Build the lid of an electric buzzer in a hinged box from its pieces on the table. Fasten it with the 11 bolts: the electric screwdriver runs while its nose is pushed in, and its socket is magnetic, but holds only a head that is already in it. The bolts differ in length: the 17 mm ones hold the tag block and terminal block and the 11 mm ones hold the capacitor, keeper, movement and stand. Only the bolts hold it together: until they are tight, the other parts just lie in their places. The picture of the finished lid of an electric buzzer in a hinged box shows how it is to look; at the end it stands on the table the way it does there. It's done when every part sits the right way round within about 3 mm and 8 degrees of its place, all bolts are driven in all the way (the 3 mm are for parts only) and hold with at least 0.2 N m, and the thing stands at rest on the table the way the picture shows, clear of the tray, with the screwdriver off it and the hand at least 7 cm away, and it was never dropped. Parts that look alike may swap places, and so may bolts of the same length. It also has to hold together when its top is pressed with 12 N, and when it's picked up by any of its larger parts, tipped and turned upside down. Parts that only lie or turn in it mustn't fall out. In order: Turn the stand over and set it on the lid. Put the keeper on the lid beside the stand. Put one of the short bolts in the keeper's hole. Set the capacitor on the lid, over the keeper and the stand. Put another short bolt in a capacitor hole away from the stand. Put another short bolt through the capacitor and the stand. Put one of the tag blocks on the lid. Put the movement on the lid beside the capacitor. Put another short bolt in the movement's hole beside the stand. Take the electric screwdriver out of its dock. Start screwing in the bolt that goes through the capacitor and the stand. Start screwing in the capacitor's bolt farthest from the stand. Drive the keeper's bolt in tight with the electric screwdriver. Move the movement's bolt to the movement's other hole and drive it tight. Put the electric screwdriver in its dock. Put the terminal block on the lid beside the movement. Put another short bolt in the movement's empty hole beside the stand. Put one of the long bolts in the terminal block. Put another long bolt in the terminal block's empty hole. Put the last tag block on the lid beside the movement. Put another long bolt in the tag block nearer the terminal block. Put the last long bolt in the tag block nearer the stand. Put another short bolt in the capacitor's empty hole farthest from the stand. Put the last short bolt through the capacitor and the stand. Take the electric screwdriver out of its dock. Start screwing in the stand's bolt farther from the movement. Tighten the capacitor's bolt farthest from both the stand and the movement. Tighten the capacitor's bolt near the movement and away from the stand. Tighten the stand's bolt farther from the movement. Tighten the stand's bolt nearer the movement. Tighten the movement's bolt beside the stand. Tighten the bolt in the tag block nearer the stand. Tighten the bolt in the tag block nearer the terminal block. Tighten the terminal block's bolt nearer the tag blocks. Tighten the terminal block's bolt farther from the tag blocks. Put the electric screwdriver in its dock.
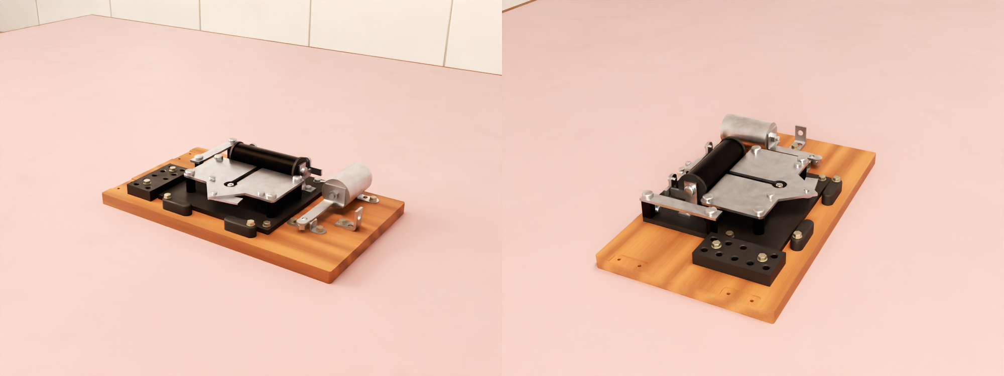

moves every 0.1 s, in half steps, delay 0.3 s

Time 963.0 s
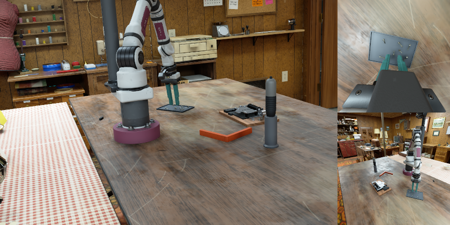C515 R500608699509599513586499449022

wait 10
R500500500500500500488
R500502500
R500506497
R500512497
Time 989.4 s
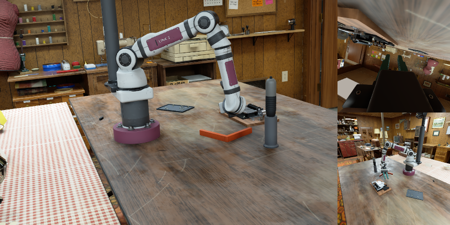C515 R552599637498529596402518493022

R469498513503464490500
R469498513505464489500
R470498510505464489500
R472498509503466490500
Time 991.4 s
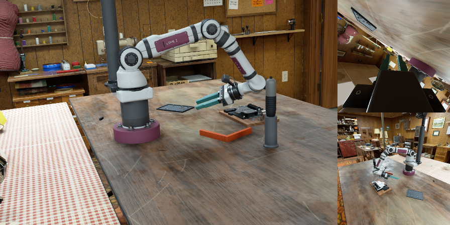C515 R523598649411534531488547413022

R482500513501464494500
R482502513501464494500
R482502513501464494500
R482502513502464496500
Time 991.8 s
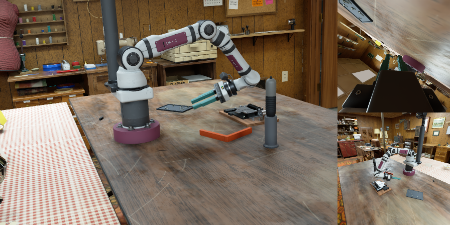C515 R519598653407537504516549414022

R483502515502464496500
R485502516499464496500
R484502519498464494500
R483502517501464494500
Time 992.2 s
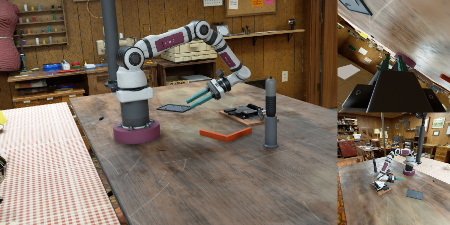C515 R515598656411541479541548423022

R485500516501464494500
R486500518498466494500
R487502519498466494500
R487502519498464494500
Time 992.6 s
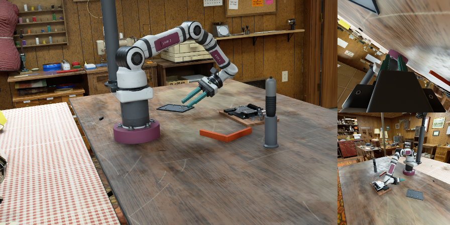C515 R511598659422545455563546437022

R487502519498464494500
R488504521498464494500
R488504524500464493500
R486502525498466491500
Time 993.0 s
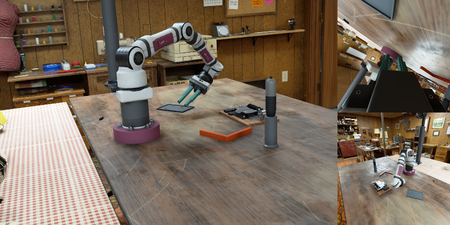C515 R508599663437547438578542453022

R486502525498466491500
R486504525498466491500
R487504527497464490500
R489504528497464490500
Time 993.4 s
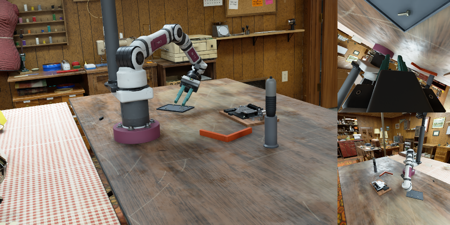C515 R505599669462549422591536478022

R488504531497466490500
R486504532499466488500
R485504533499466488500
R486504535499466488500
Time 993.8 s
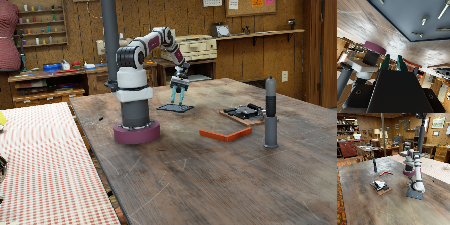C515 R502600675488549414596529503022

R484504536501466487500
R482504540501466487500
R482506543502466486500
R482508543502466486500
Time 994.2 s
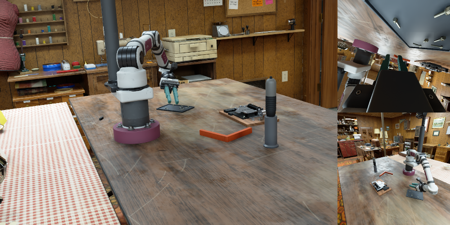C515 R499601681511548413595522524022

R482508546501468484500
R480508544504470485500
R481510541505470486500
R483512537502476489500
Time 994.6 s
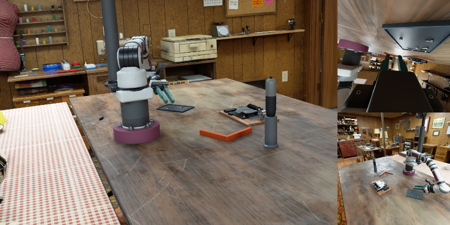C515 R495602690538546420587512548022

R487512529501482492500
R494512519502488493500
R498508511502494496500
hold
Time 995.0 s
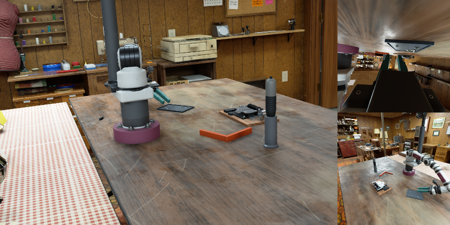C515 R491604699558542431576502565022

hold
hold
hold
hold
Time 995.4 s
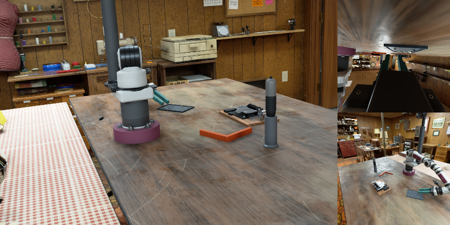C515 R490606702564541435572499570022

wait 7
R500502500500500500488
R500506500
R500512500
R501518502
R501520502
R498516501
R498512501
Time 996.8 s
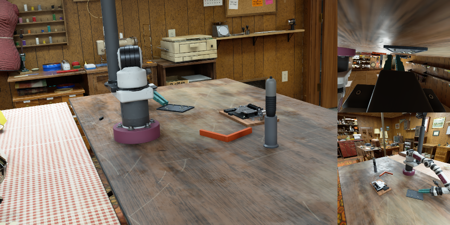C515 R490607702564541435572499569010

R500508503
hold
R500502500
hold
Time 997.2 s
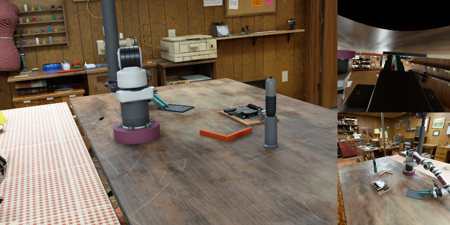C515 R490610702564541435572499569010

R500502500500500500496
hold
hold
hold
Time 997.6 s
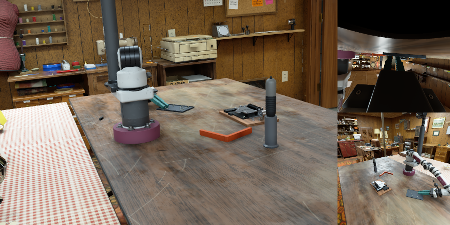C515 R490611702564541435572499570010

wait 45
R500500500
R500496500
R503486500501500502500
R507478500
R514474495503500508500
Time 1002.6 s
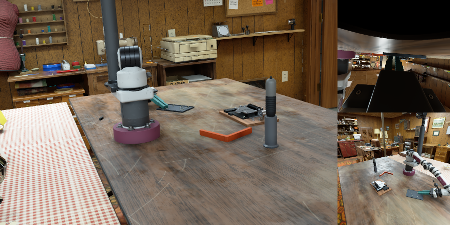C515 R490611702564541435572499570006

R522474489505500514500
R531478485509502518500
R539480482511502522500
R546482478513502525500
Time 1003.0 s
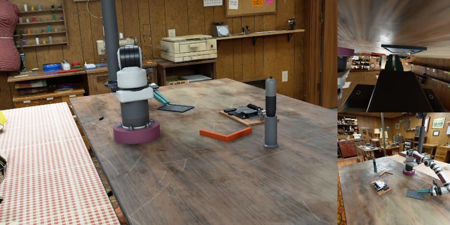C515 R493606701562544435572501570006

R551486475516502528500
R554488473518502531500
R554490473519502533500
R556490471521500532500
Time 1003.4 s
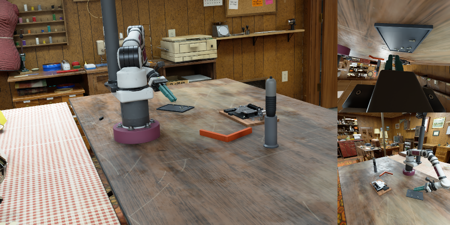C515 R500603697555557439572506569006

R562490469521500529500
R565490470523502528500
R565490470523502528500
R565490470525500527500
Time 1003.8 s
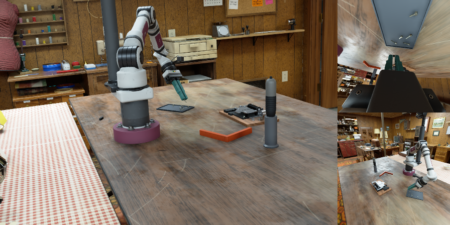C515 R514600690536579450570513570006

R562492469526500525500
R563498468528502524500
R567502466528502524500
R570502466528500521500
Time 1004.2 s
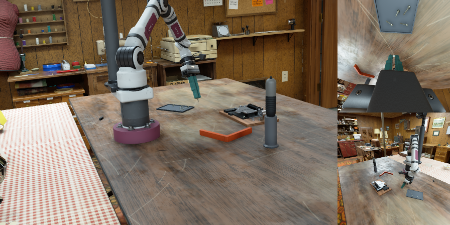C515 R528598683517592465567515572006

R569502469530500520500
R568502467529502519500
R566502464529502519500
R563504464529500516500
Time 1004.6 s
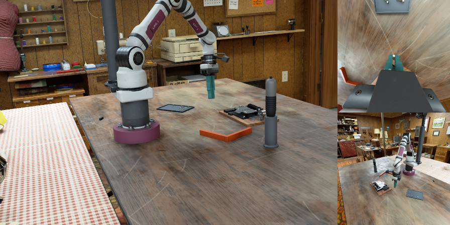C515 R543599676499599486566511575006

R561508468527500513500
R552514469523500511500
R540516473518500507500
R525516484512500503500
